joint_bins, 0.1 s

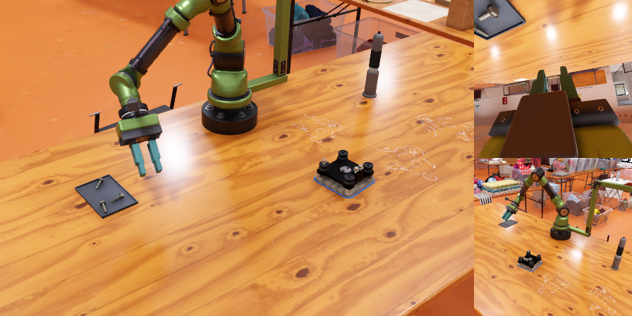R joints 40 34 -46 118 67 76 27, 232 -390 104, 72 -13 -68, 18 98 -1, 27. Camera 1199 -852 815, -68 50 -54, 59 81 1

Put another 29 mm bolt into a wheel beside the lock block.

136 131 128 132 140 130 122 74
